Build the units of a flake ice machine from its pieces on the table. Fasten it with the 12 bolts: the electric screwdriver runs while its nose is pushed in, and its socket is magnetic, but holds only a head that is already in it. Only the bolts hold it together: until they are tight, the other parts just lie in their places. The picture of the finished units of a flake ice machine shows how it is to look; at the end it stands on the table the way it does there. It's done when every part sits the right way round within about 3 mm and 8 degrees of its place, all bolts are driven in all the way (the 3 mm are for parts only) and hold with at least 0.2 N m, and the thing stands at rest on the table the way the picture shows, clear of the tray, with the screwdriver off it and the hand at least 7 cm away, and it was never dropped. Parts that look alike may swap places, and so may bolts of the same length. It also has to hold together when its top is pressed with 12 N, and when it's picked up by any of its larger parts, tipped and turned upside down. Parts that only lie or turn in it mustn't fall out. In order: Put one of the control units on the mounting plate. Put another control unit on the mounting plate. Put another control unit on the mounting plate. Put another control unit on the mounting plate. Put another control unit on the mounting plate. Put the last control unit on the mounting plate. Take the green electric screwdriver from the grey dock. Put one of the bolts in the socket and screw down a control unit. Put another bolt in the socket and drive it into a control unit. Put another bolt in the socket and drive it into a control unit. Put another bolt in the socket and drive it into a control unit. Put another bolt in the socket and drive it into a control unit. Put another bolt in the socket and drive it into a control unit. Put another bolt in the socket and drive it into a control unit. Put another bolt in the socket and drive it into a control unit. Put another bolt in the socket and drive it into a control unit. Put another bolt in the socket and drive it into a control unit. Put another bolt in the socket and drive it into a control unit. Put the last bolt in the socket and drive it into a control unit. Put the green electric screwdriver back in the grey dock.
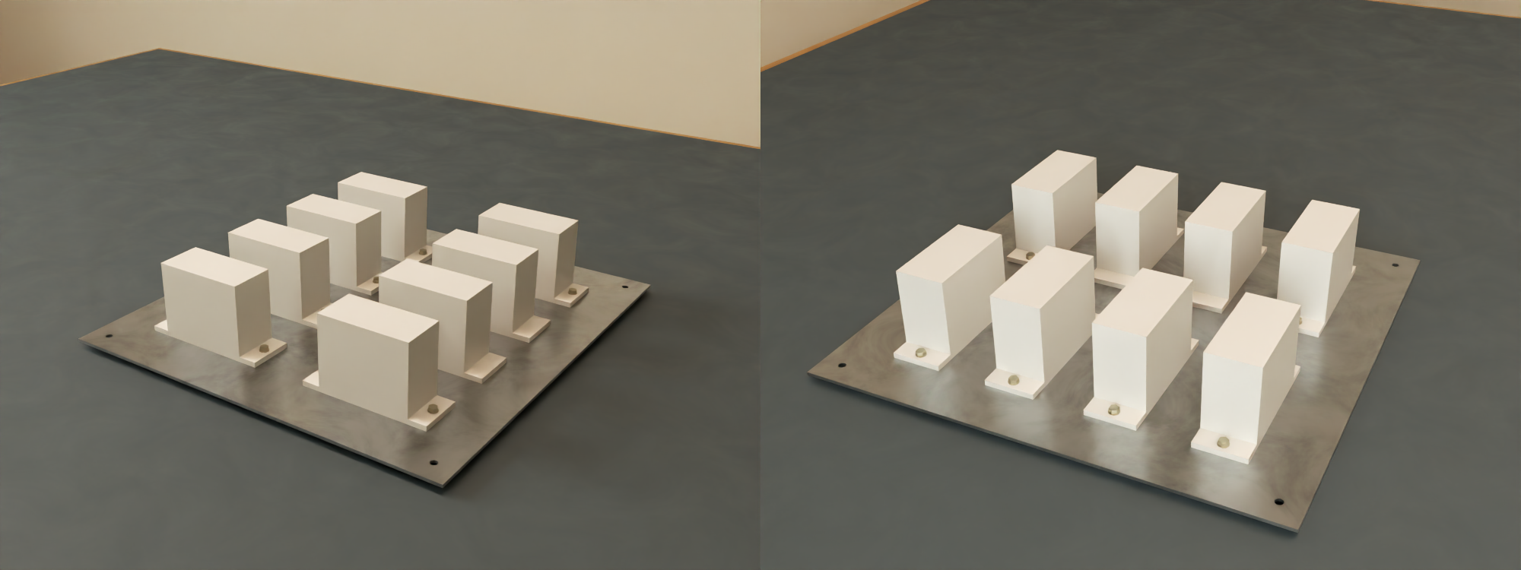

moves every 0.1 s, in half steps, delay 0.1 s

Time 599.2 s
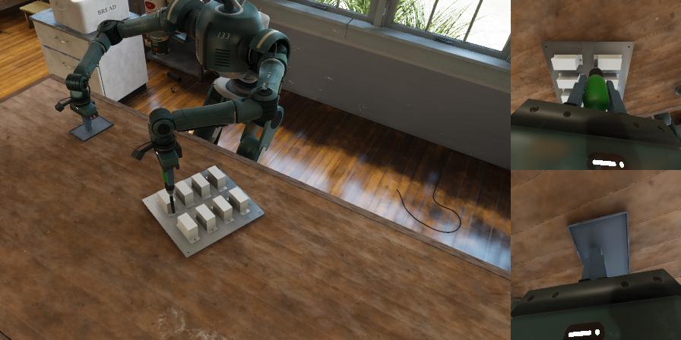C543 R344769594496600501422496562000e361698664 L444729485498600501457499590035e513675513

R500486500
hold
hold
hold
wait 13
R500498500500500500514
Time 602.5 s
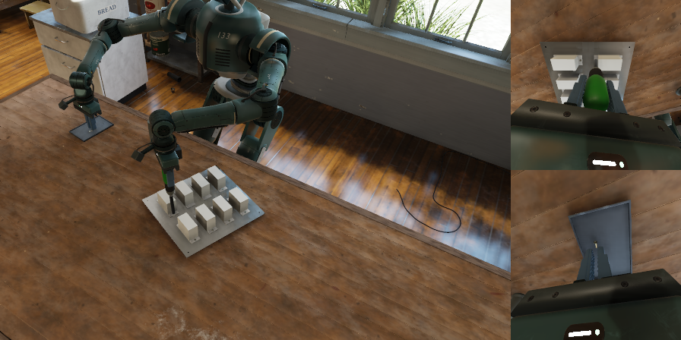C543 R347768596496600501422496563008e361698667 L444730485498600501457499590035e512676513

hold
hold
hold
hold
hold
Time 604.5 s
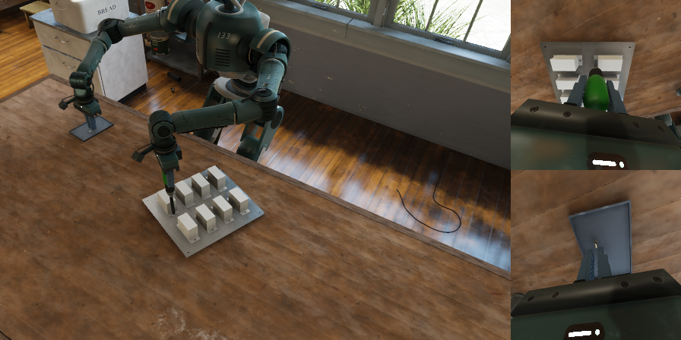C543 R347768596496600501422496563008e361698667 L444730485498600501457499590035e512676513

hold
L500512500
hold
hold
hold
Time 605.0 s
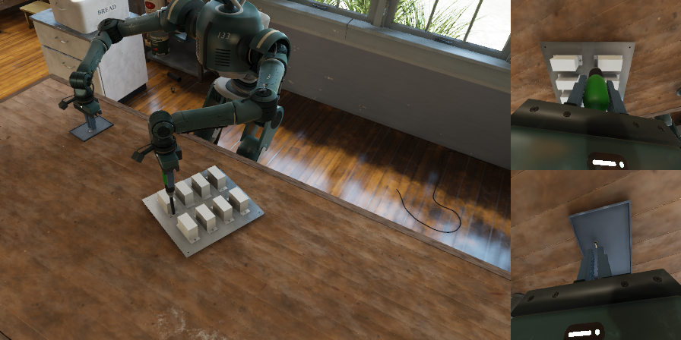C543 R347768596496600501422496563008e361698667 L444731485498600501457499590035e512676513

hold
hold
L500512500
hold
hold
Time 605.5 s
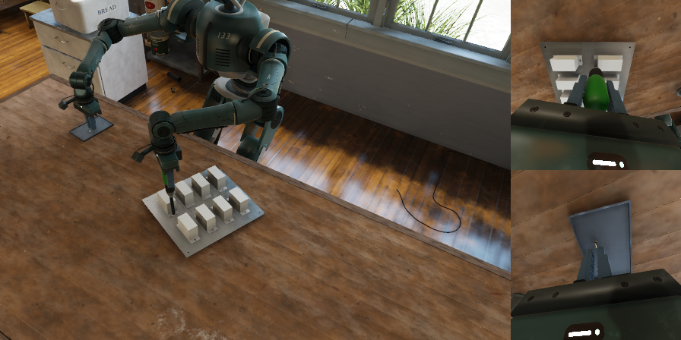C543 R347768596496600501422496563008e361698667 L444731485498600501457499590035e512676513

hold
hold
hold
hold
hold
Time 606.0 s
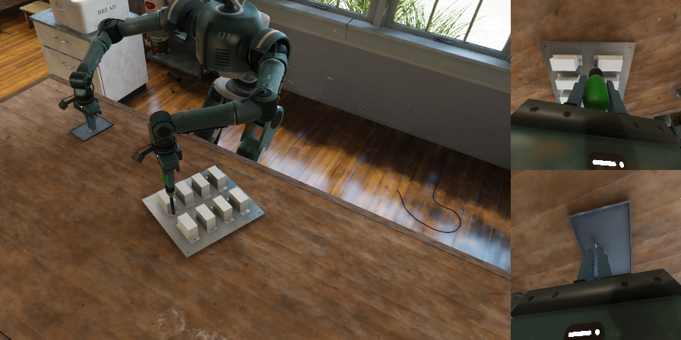C543 R347768596496600501422496562008e361698667 L444731485498600501456499590035e512676513

hold
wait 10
R500502500 L500510500
R497506499500504500500 L500504500
R495510498500506500500 L500496500
R495510498 L500484500
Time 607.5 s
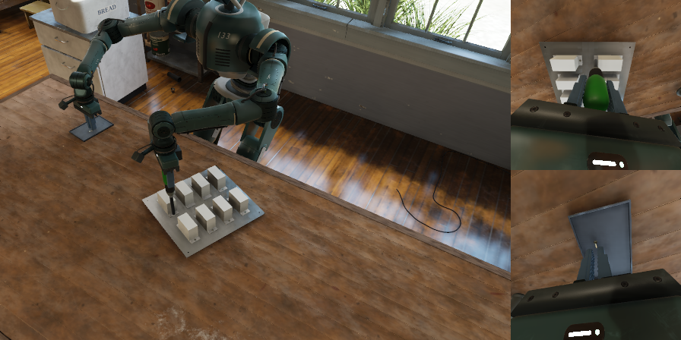C543 R347768596496600501423496563008e361698667 L444731485498600501457499590035e512676513

R496510500500502500500 L500466500
R499508503 L502438499
R501508502 L500426504
R500506500 L493428516
R500506500 L483438535
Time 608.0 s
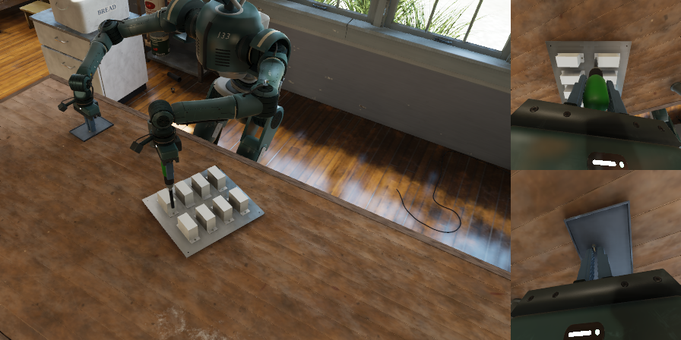C543 R346771596496600501424496565008e362699666 L444720485498600501457499590035e512671513

L471452559
R500502500 L462464576
L456470586
L454472590
L454472590
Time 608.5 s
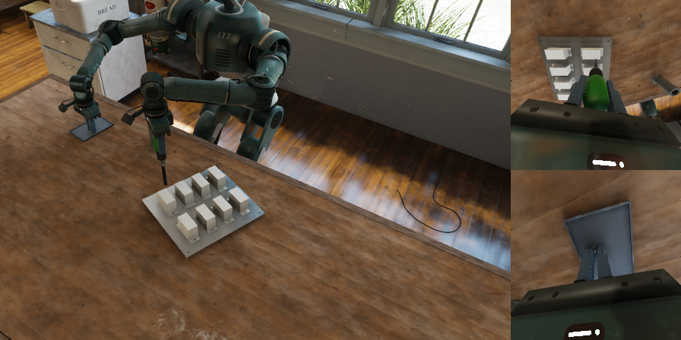C543 R346771596496600501424496565008e362699666 L436708501498600500457499590035e508666514

L454474590
L454474590
L460482577
L475500550
L488512525e489496506
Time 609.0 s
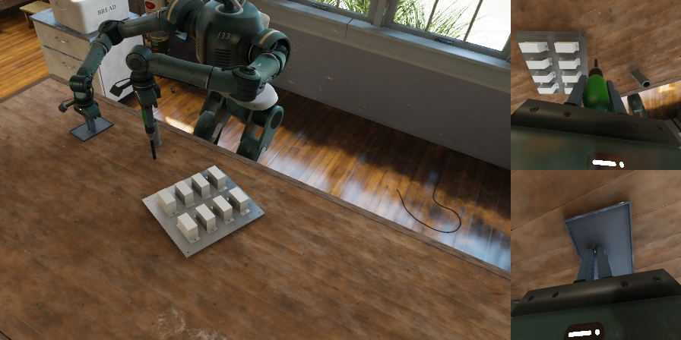C543 R346771596496600501424497565008e362699666 L424702524498600500457499590035e497662518

L496508509
hold
L500498500
hold
hold
hold
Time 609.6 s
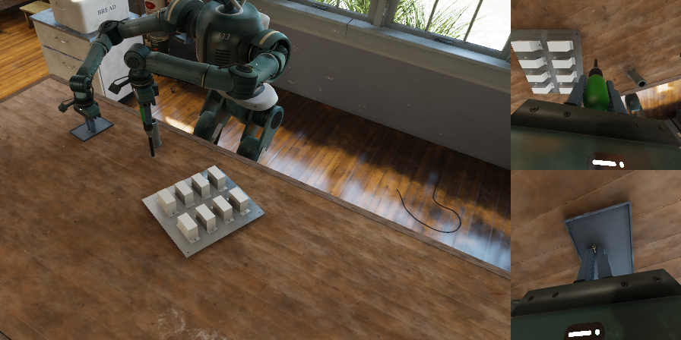C543 R346771596496600501424496565008e362700666 L423704527498600501457499590035e496662519

L500498500
hold
R500502500500500500492
hold
hold
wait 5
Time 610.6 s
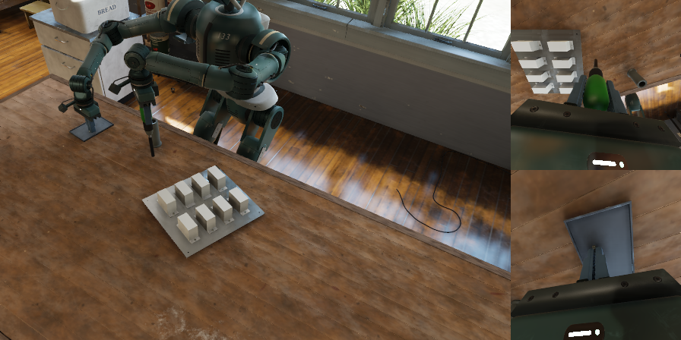C543 R346771596496600501424497565002e362700666 L423703527498600501457499590035e496662519

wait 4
R498500501
R499494503
R500484500
R507470492498496496500
R516464484496490493500
R540470464489476483500
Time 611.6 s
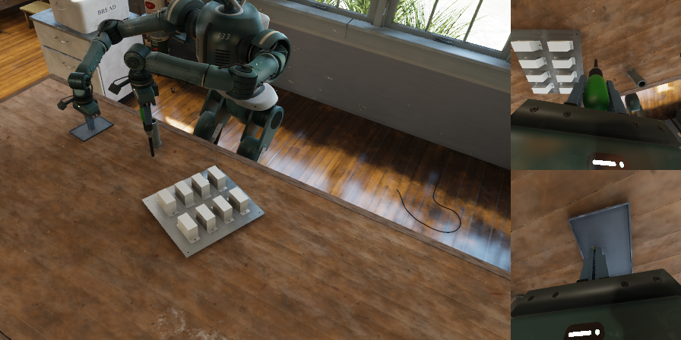C543 R347767595498600500423498563002e361699666 L423703527498600501457499590035e496662519

R562478443479462475500
R577484428471452468500
R584486424466448466500
R589486421460448469500
R589484421457448471500e513524465
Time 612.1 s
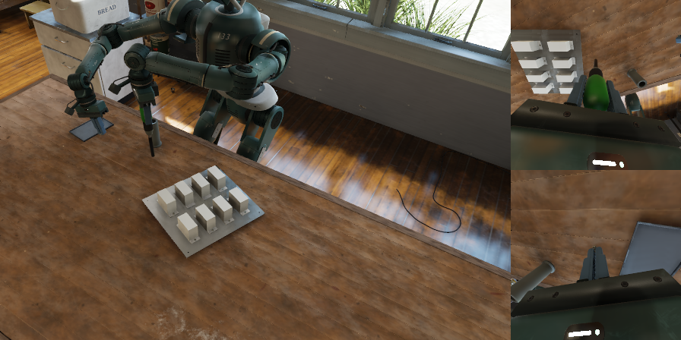C543 R364763578525595482408529527002e362701661 L423703527498600501457499590035e496662519

R586484420453450473500
R585484421450454475500
R585486423447456479500
R585484423444460481500
R585482421440462483500
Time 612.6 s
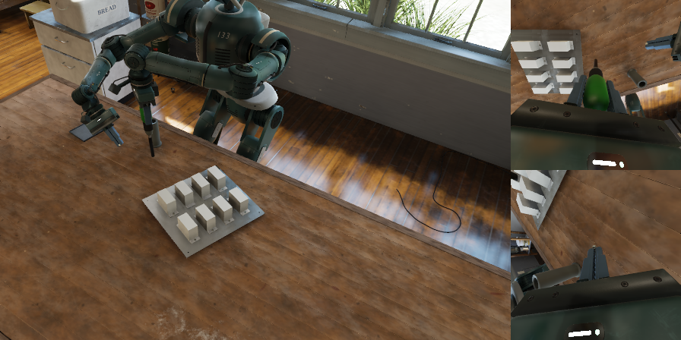C543 R387759557557573462418548470002e367710651 L423704527498600500457499590035e496661519

R584482424437466482500
R583480422436470483500
R579482424435474486500
R573480430437480489500
R566482438442486491500
